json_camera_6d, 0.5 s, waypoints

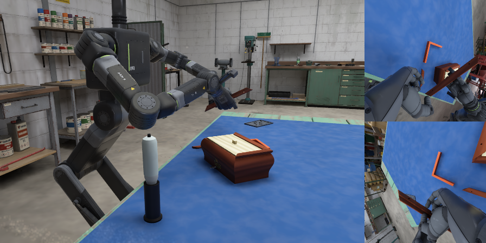R 224 -112 1234, 35 -22 91, 45 89 5, 8, tips 17 31 107, 18 63 108, 7 45 63, -10 43 56, -22 41 51. L 157 -105 1323, -34 22 -92, -44 -90 -5, 20, tips 17 -22 107, 17 -71 108, 6 -43 74, -10 -40 66, -21 -39 59. Base. Camera 401, -1 -97 -24
{"right": {"position": [0.224, -0.112, 1.234], "rotation": [0.822, -0.395, -0.410, 0.451, 0.891, 0.046], "gripper": 0.008, "thumb": [0.017, 0.031, 0.107], "index": [0.018, 0.063, 0.108], "middle": [0.007, 0.045, 0.063], "ring": [-0.010, 0.043, 0.056], "little": [-0.022, 0.041, 0.051]}, "left": {"position": [0.157, -0.105, 1.323], "rotation": [0.831, -0.391, -0.397, -0.444, -0.895, -0.047], "gripper": 0.020, "thumb": [0.017, -0.022, 0.107], "index": [0.017, -0.071, 0.108], "middle": [0.006, -0.043, 0.074], "ring": [-0.010, -0.040, 0.066], "little": [-0.021, -0.039, 0.059]}, "base": [0.000, 0.000, 0.000]}

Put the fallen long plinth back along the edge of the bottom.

{"right": {"position": [0.224, -0.111, 1.234], "rotation": [0.822, -0.395, -0.410, 0.451, 0.891, 0.047], "gripper": 0.000, "thumb": [0.018, 0.038, 0.104], "index": [0.019, 0.056, 0.105], "middle": [0.007, 0.045, 0.064], "ring": [-0.010, 0.043, 0.056], "little": [-0.022, 0.041, 0.051]}, "left": {"position": [0.204, -0.105, 1.253], "rotation": [0.854, -0.381, -0.353, -0.421, -0.906, -0.042], "gripper": 0.020, "thumb": [0.017, -0.022, 0.107], "index": [0.017, -0.072, 0.108], "middle": [0.006, -0.043, 0.074], "ring": [-0.010, -0.040, 0.065], "little": [-0.021, -0.040, 0.059]}, "base": [0.000, 0.000, 0.000]}
